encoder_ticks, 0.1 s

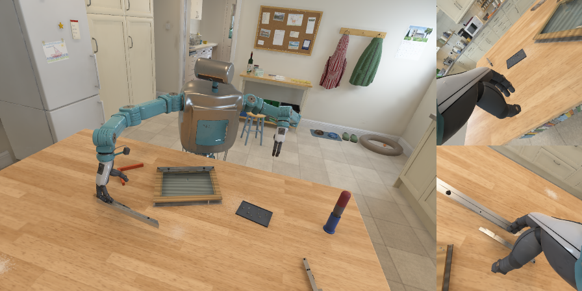R joints 104 53 -80 45 83 -81 40, 634 -506 857, -20 42 -89, 66 -62 -43, 83, tips 15 -1 124, 24 95 126, 6 100 125. L joints 67 67 -32 127 74 -82 26, 499 270 911, 0 1 -100, -91 42 0, 30, tips 16 -24 124, 24 -69 125, 7 -70 125. Torso joints 158. Base. Camera 1419 -347 1501, -83 27 -48, 25 96 10
3235,2649,1132,2558,2997,1121,2503,83,15,-1,124,24,95,126,6,100,125,2805,2811,1682,3499,2891,1118,2340,30,16,-24,124,24,-69,125,7,-70,125,158,0,0,2048

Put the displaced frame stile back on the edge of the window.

3235,2650,1133,2560,2997,1122,2503,83,15,-1,124,24,94,125,6,100,125,2805,2811,1682,3499,2891,1119,2340,30,16,-24,125,23,-69,125,7,-71,125,158,0,0,2048
